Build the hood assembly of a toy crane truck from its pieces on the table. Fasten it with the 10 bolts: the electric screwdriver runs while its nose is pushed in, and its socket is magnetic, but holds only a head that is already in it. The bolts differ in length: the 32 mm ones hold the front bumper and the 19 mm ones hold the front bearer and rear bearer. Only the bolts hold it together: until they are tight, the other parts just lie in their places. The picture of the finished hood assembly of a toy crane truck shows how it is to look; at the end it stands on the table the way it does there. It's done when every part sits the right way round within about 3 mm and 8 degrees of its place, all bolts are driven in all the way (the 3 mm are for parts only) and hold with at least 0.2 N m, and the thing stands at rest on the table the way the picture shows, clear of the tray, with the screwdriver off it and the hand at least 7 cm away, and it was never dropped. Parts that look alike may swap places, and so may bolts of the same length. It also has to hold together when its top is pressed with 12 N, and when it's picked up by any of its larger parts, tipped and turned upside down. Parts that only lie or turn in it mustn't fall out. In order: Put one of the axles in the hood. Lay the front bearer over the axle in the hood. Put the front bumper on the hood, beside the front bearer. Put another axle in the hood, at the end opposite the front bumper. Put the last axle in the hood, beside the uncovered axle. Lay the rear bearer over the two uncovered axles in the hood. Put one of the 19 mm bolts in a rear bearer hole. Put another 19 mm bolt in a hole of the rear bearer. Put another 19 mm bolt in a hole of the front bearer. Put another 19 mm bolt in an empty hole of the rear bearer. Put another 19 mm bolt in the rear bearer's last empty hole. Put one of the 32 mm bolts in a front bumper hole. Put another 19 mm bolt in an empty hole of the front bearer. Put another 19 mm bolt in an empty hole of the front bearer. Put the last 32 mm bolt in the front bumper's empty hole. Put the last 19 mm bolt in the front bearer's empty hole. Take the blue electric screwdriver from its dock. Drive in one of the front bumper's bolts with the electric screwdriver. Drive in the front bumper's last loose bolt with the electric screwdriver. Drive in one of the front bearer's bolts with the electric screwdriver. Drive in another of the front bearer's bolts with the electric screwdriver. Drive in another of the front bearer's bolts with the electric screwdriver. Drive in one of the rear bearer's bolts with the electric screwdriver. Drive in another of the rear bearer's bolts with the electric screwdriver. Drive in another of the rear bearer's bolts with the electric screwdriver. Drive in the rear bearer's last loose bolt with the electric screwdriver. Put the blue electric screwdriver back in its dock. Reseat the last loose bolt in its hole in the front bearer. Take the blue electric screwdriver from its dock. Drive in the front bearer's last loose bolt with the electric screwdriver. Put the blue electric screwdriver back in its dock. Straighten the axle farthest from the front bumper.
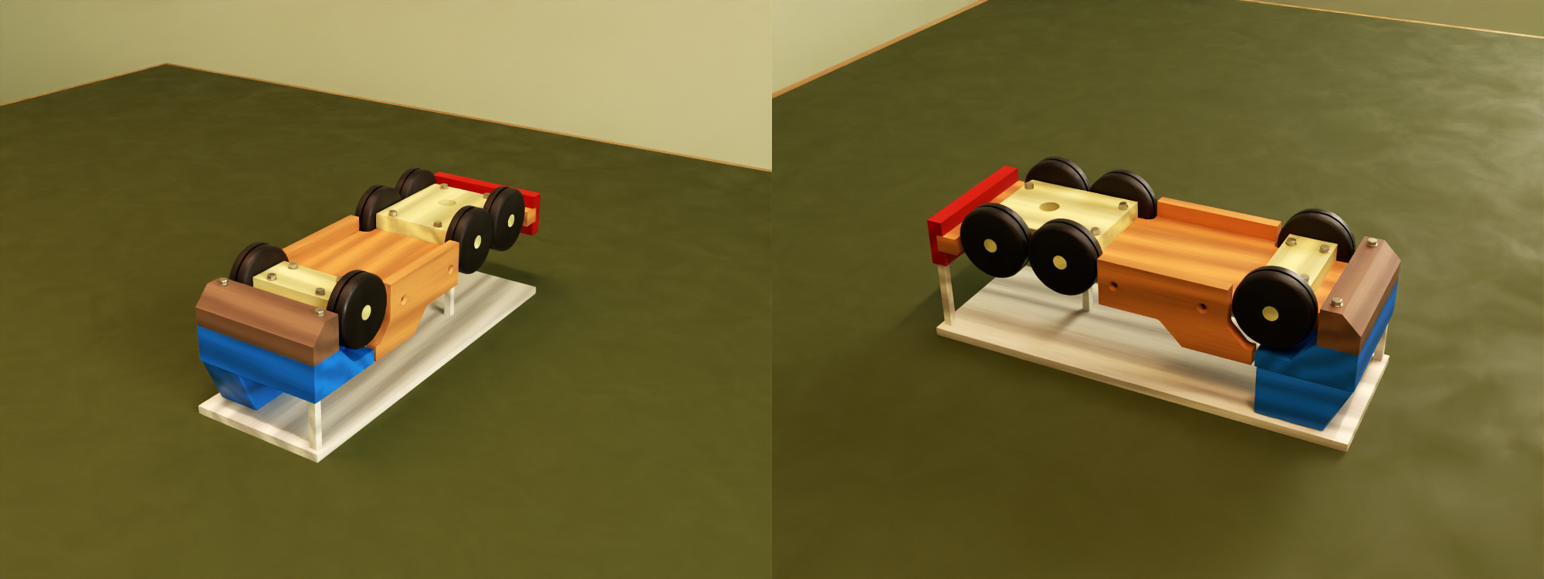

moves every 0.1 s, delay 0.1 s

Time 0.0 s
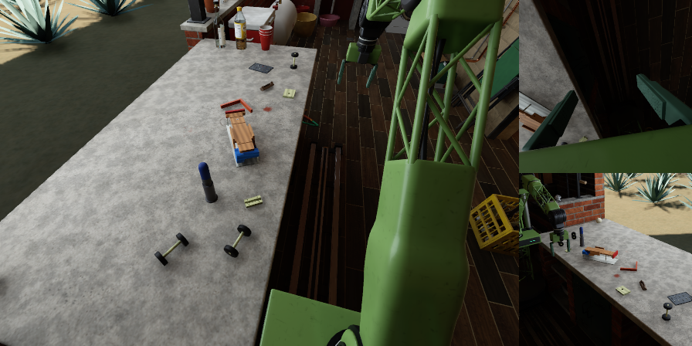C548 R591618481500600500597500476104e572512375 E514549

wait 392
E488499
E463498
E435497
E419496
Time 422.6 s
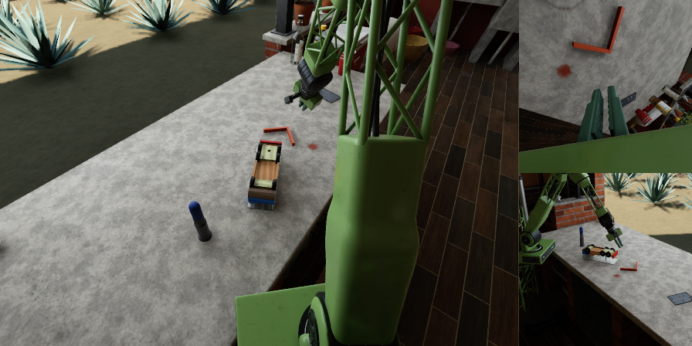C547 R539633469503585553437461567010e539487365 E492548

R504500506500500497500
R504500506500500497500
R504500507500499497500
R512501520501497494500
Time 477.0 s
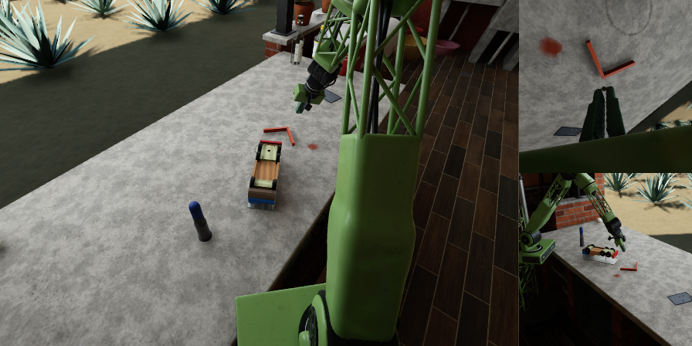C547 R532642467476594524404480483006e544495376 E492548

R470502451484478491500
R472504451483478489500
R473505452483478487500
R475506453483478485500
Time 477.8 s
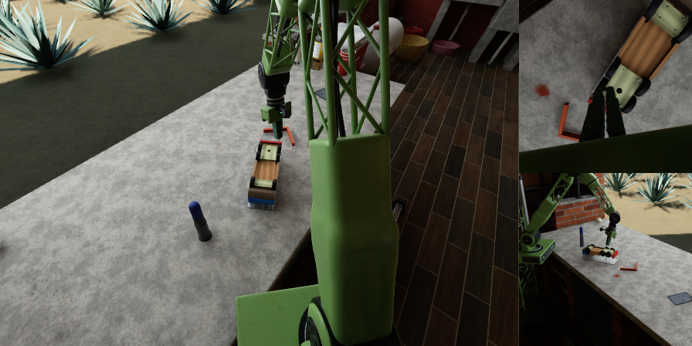C547 R512647425520595475427498431006e515495373 E492548

R488516478491486487500
R492519487493491491500
R496518493496496495500
R498515498498498498500
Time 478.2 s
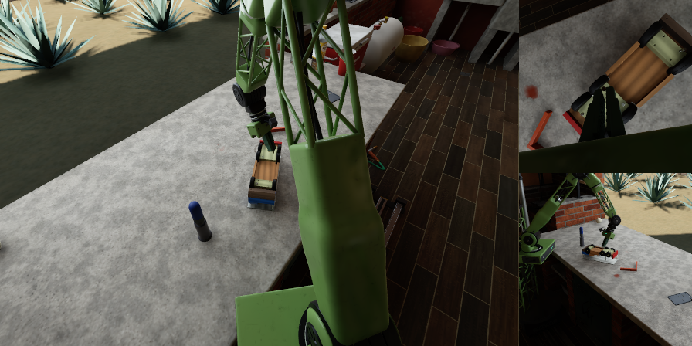C547 R508654418538587470438500421006e504501378 E492548

R499510500
R499507501500500500500
hold
hold
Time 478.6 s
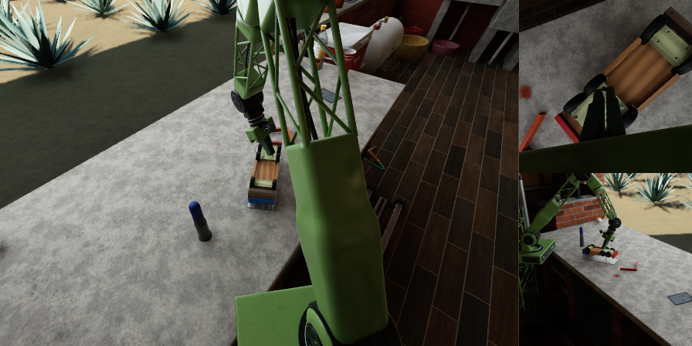C547 R508657418539587470439500421006e503503380 E492548

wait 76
R500501500
R500502500
hold
R500501500
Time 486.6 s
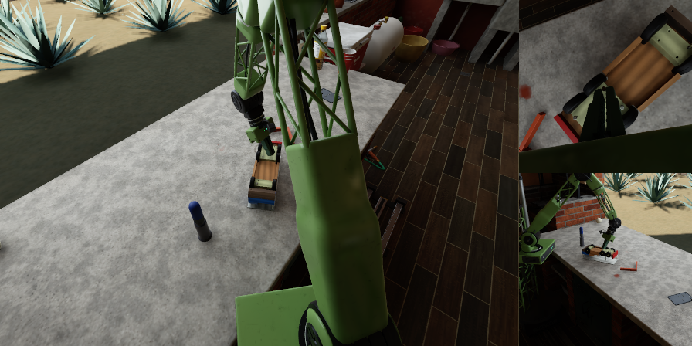C547 R508658418539587470439500421006e503503381 E492548

R500502500
hold
R500501500
R500501500
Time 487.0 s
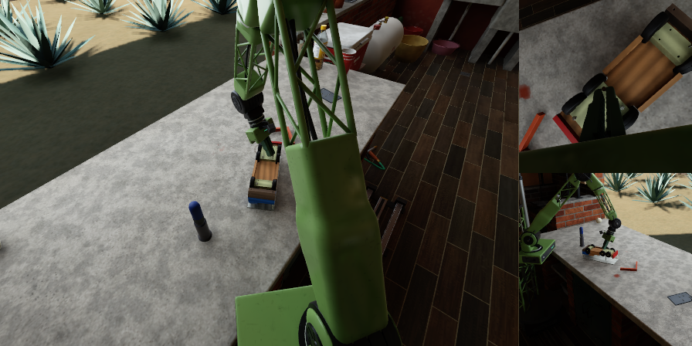C547 R508658418539587470439500421006e502504381 E492548

R500502500
hold
hold
R500501500
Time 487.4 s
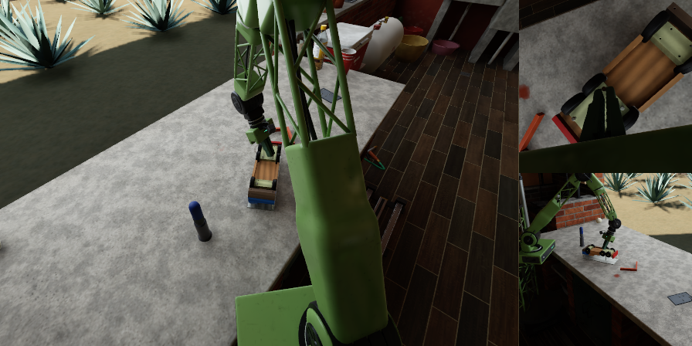C547 R508659418539587470439500421006e502504381 E492548

R500502500
hold
R500501500
R500501500
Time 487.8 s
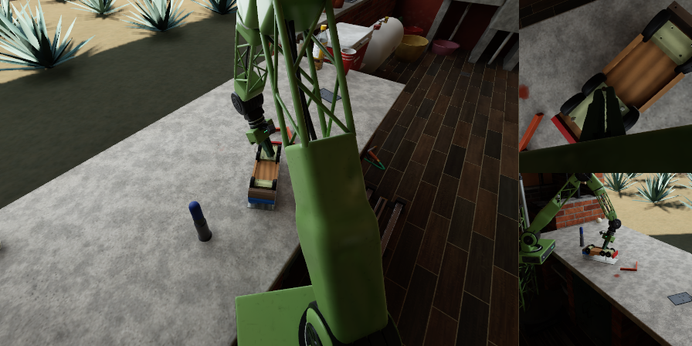C547 R508659418539587470439500421006e502504382 E492548

R500502500
hold
hold
hold
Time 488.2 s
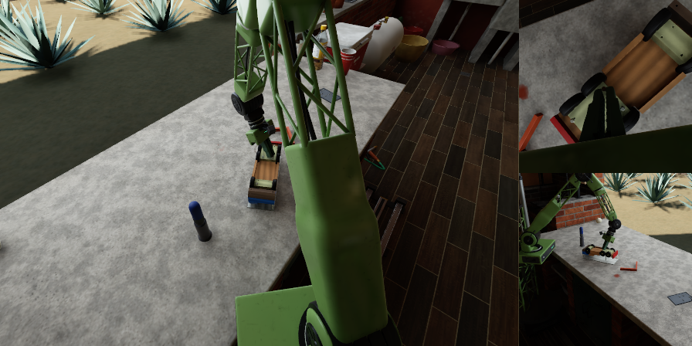C547 R508660418539587470439500421006e502505382 E492548

hold
hold
hold
hold
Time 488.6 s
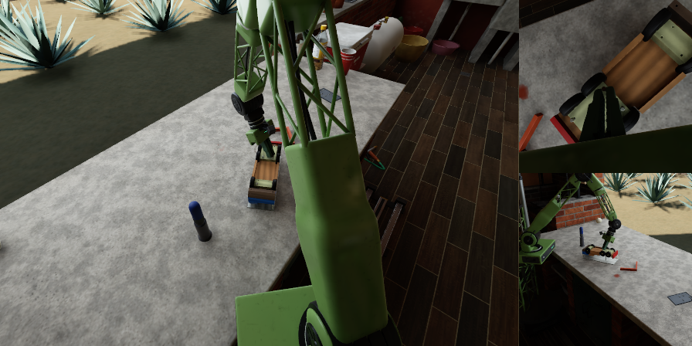C547 R508660418539587470439500421006e502505382 E492548

R500501500
R500502500
R500502500
hold
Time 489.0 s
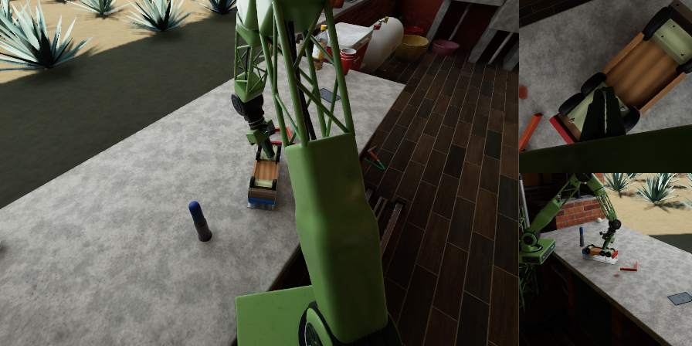C547 R508660418539587470439500421006e502505382 E492548

R500501500
hold
R500501500
R500501500
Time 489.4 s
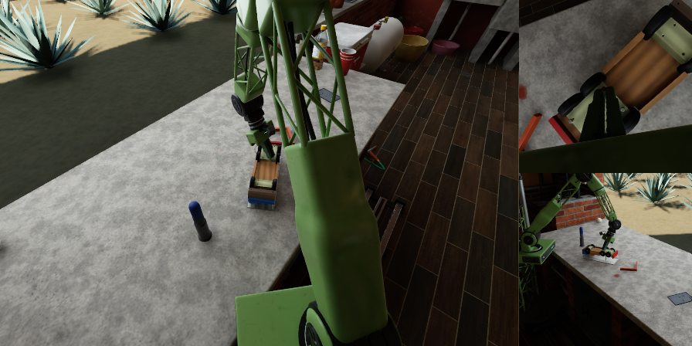C547 R508661418539587470439500421006e502505383 E492548

hold
hold
hold
hold
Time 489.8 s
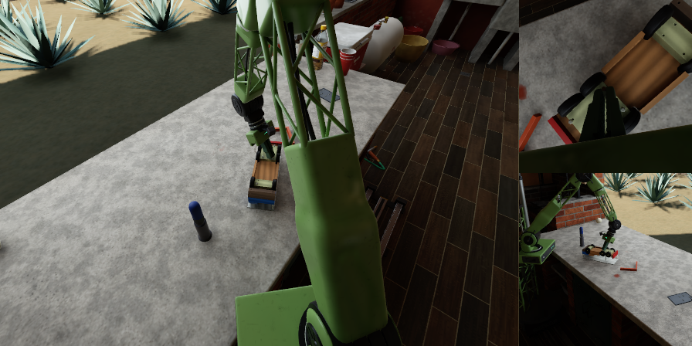C547 R508661418539587470439500421006e502505383 E492548

hold
R500500500500500500514
R500500500500500500505
hold
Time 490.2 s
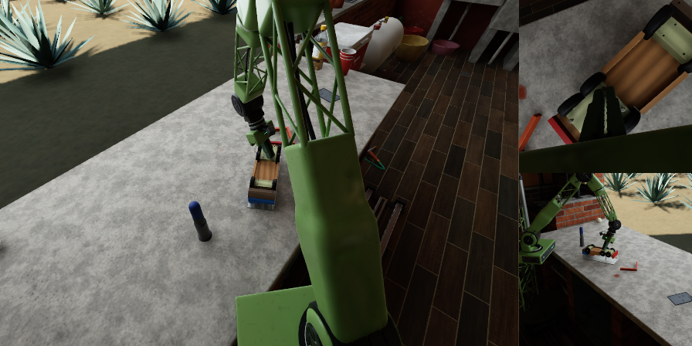C547 R508661418539587470439500421011e502505383 E492548

hold
hold
hold
hold
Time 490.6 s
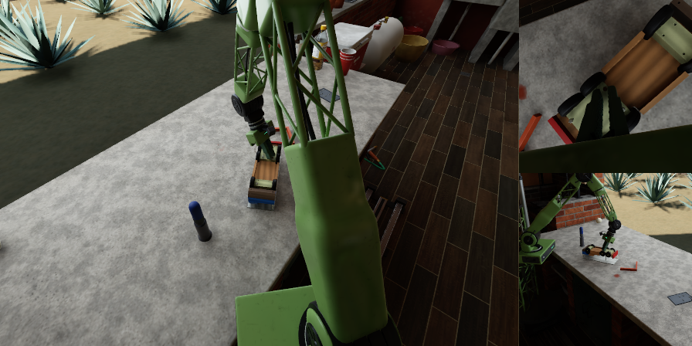C547 R508661418539587470439500421011e502505383 E492548

hold
hold
hold
hold
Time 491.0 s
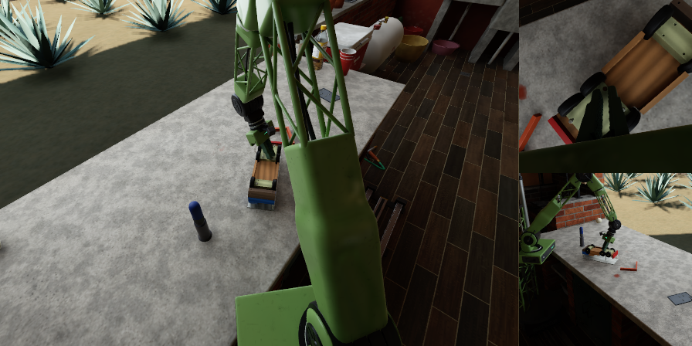C547 R508661418539587470439500421011e502505383 E492548

hold
hold
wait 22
R500496500
R500491500
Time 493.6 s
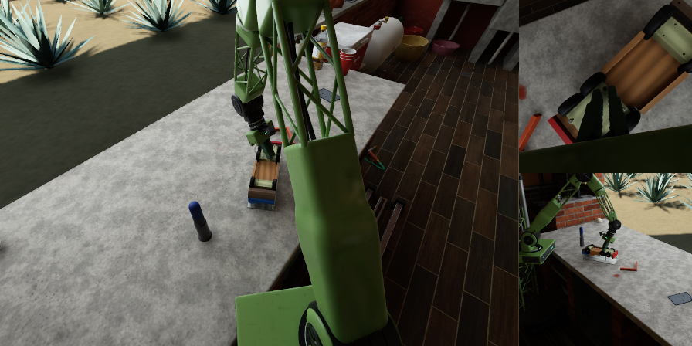C547 R508660418539587470439500421011e502505382 E492548

R500485501501501500500
R500481502501502502500
R500483506503505505500
R501488511506509508500
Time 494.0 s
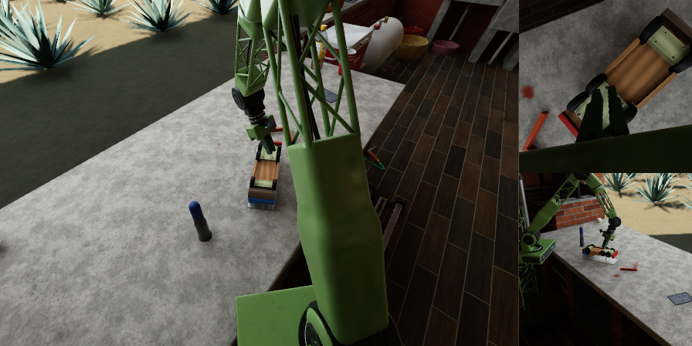C547 R508653420532590471434500425011e506500378 E492548

R501493518507514512500
R502493523509518516500
R503495528511521517500
R503496532512523517500
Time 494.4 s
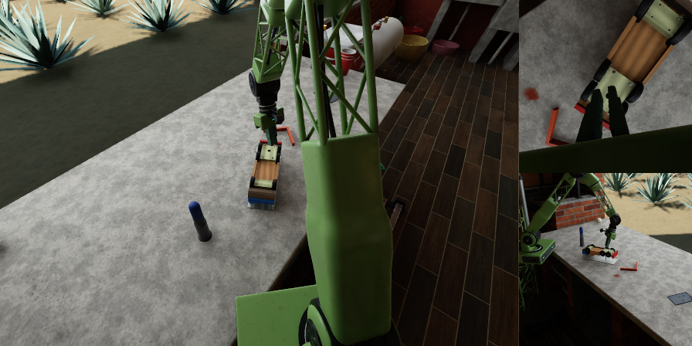C547 R508650429508597478419493442011e518496376 E492548

R504497535513524516500
R506497537514525515500
R507497538514526513500
R509498540514526512500
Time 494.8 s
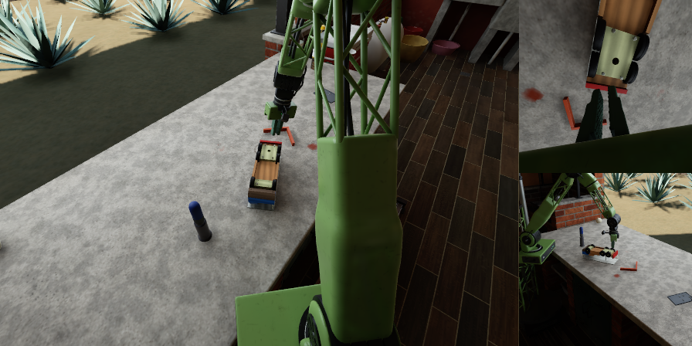C547 R510649445482598499405482473011e529495376 E492548

R511499542515526509500
R514499545515526506500
R517500549516522501500
R521502553518517496500
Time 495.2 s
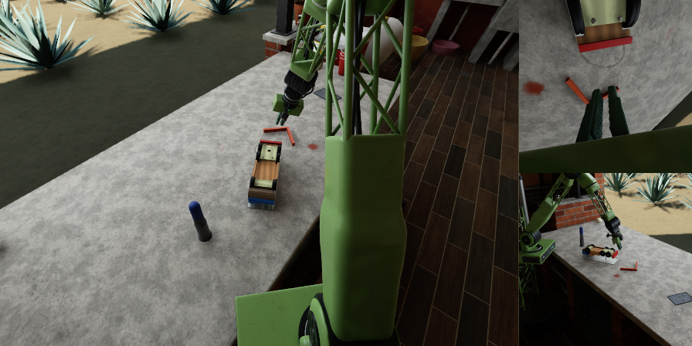C547 R516649465478593528403476504011e534496378 E492548

R522503554519511488500
R524503554519506480500
R522502553517502480500
R521503552512500483500
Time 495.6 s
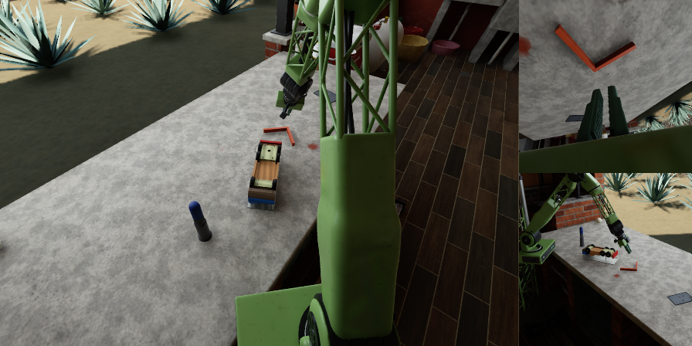C547 R527651491503583555400498509011e531503386 E492548

R521505552511505485500
R522508550511513487500
R521510546510520491500
R520511541508525496500
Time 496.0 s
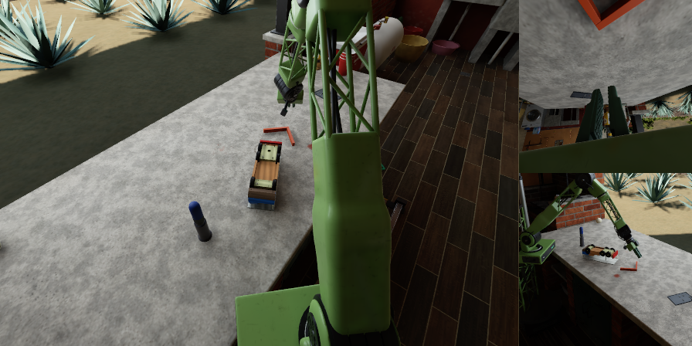C547 R535653509525574562404510527011e527516398 E492548

R518514537507528498500
R518518535505529499500
R515522529503526501500
R511525521502520501500
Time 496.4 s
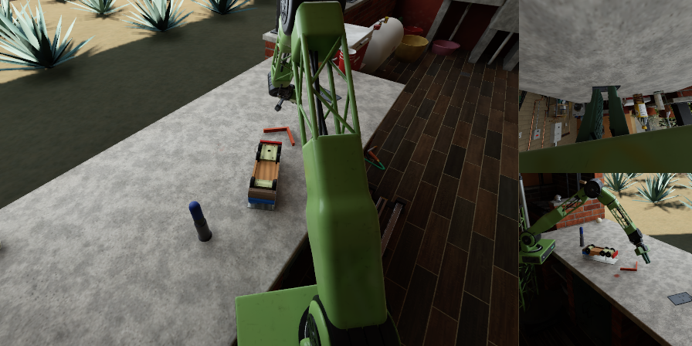C547 R544662525551570550425507566011e522533411 E492548

R507522513501512500500
R503516507500506500500
R501508502
hold
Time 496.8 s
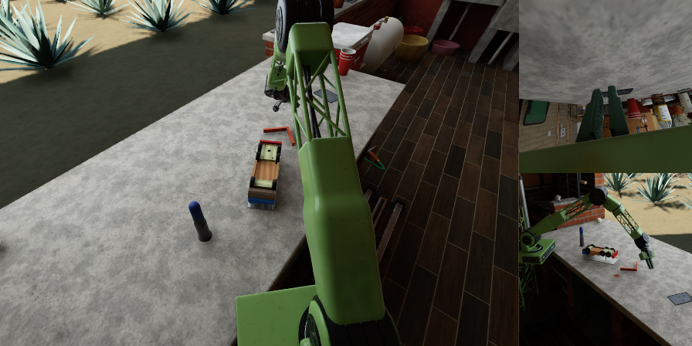C547 R545668528555570546431507572011e521542417 E492548

hold
hold
R500500501
hold
B503497496
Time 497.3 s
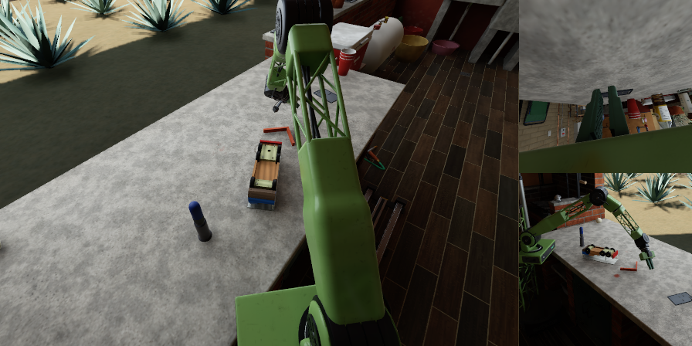C547 R545668528555570546431507572011e521542417 E492548

B511489484
B520480472
B524477468
B519483476
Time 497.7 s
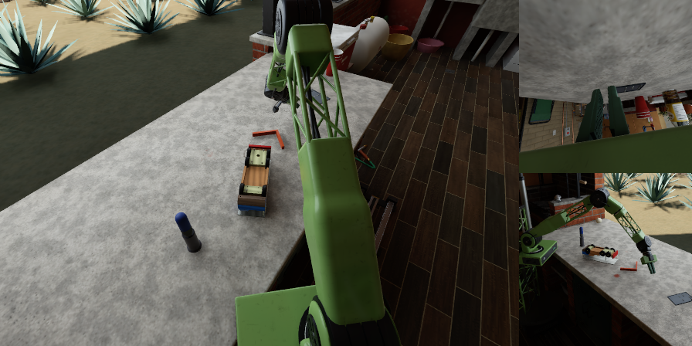C547 R545668528555570546431507572011e521542417 E492548

hold
R498498499500500500500
hold
hold
